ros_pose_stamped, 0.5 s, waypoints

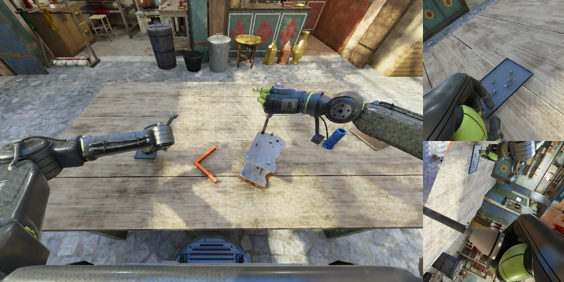R 552 -189 275, 93 15 -34, -18 98 -6, 0, tips 15 41 123, 21 47 124, 4 45 121, -12 47 122, -28 89 109. L 504 231 51, 23 -8 -97, -33 -94 0, 5, tips 18 -32 107, 18 -61 108, 6 -44 74, -10 -40 66, -22 -39 59. Base. Head 0 50. Camera 100 0 588, 64 0 -77, 0 -100 0
right_pose: {position: {x: 0.5525, y: -0.1889, z: 0.2752}, orientation: {x: -0.089, y: 0.815, z: 0.028, w: 0.572}}
right_gripper: {position: 0.0000}
right_thumb: {thumb_x: 0.0147, thumb_y: 0.0409, thumb_z: 0.1227}
right_index: {index_x: 0.0209, index_y: 0.0473, index_z: 0.1244}
right_middle: {middle_x: 0.0040, middle_y: 0.0448, middle_z: 0.1215}
right_ring: {ring_x: -0.0120, ring_y: 0.0472, ring_z: 0.1219}
right_little: {little_x: -0.0277, little_y: 0.0890, little_z: 0.1093}
left_pose: {position: {x: 0.5040, y: 0.2308, z: 0.0513}, orientation: {x: 0.979, y: -0.165, z: 0.120, w: 0.021}}
left_gripper: {position: 0.0050}
left_thumb: {thumb_x: 0.0177, thumb_y: -0.0324, thumb_z: 0.1067}
left_index: {index_x: 0.0179, index_y: -0.0611, index_z: 0.1080}
left_middle: {middle_x: 0.0065, middle_y: -0.0436, middle_z: 0.0742}
left_ring: {ring_x: -0.0103, ring_y: -0.0401, ring_z: 0.0658}
left_little: {little_x: -0.0216, little_y: -0.0395, little_z: 0.0593}
base: {forward: 0.0000, left: 0.0000, turn_left: 0.000}
head: {pan: 0.001, tilt: 0.872}

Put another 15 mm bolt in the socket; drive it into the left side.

right_pose: {position: {x: 0.5505, y: -0.1902, z: 0.2689}, orientation: {x: -0.088, y: 0.820, z: 0.025, w: 0.564}}
right_thumb: {thumb_x: 0.0235, thumb_y: 0.0659, thumb_z: 0.1116}
right_index: {index_x: 0.0180, index_y: 0.0223, index_z: 0.1096}
right_middle: {middle_x: 0.0043, middle_y: 0.0434, middle_z: 0.1206}
right_ring: {ring_x: -0.0120, ring_y: 0.0474, ring_z: 0.1219}
right_little: {little_x: -0.0272, little_y: 0.0892, little_z: 0.1095}
left_pose: {position: {x: 0.5155, y: 0.2915, z: 0.0319}, orientation: {x: 0.996, y: -0.016, z: 0.086, w: 0.001}}
left_gripper: {position: 0.0051}
left_thumb: {thumb_x: 0.0174, thumb_y: -0.0324, thumb_z: 0.1075}
left_index: {index_x: 0.0178, index_y: -0.0610, index_z: 0.1080}
left_middle: {middle_x: 0.0064, middle_y: -0.0444, middle_z: 0.0736}
left_ring: {ring_x: -0.0103, ring_y: -0.0401, ring_z: 0.0657}
left_little: {little_x: -0.0214, little_y: -0.0397, little_z: 0.0593}
base: {forward: 0.0000, left: 0.0001, turn_left: 0.000}
